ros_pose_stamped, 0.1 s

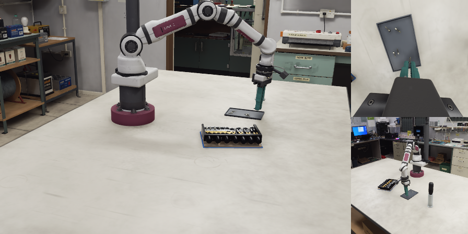R 450 232 35, -8 2 -100, 32 95 0, 6. Camera 661 -1350 532, -32 89 -33, 94 34 1
pose: {position: {x: 0.4500, y: 0.2324, z: 0.0354}, orientation: {x: -0.161, y: -0.986, z: -0.005, w: 0.040}}
gripper: {position: 0.0060}

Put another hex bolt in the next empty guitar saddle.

pose: {position: {x: 0.4536, y: 0.2163, z: 0.0674}, orientation: {x: -0.201, y: -0.979, z: 0.030, w: 0.014}}
gripper: {position: 0.0000}
